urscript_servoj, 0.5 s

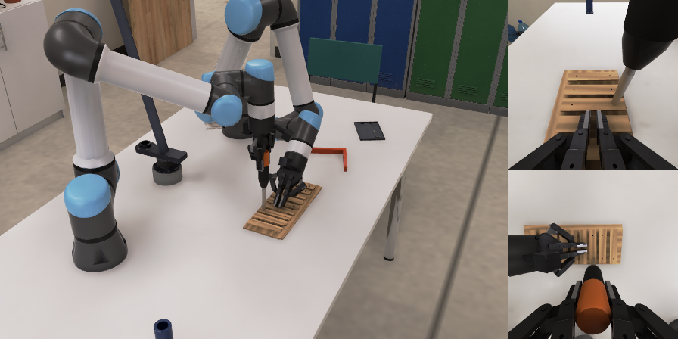R joints 33 2 111 114 91 34, 390 -49 195, 2 0 -100, -2 -100 0, 33. L joints 15 28 133 178 42 112, 428 -7 40, -2 -76 -64, -100 2 0, 8. Camera 1014 -1300 1013, -40 76 -52, 89 45 -2
servoj([0.5773, 0.0378, 1.9358, 1.9830, 1.5835, 0.5971]) # right
rq_move(158) # right
servoj([0.2696, 0.4918, 2.3220, 3.0987, 0.7332, 1.9475]) # left
rq_move(231) # left

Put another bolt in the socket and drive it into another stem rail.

servoj([0.5772, 0.0393, 1.9396, 1.9894, 1.5832, 0.5967]) # right
rq_move(211) # right
servoj([0.2745, 0.5055, 2.3186, 3.1072, 0.7409, 1.9532]) # left
rq_move(228) # left
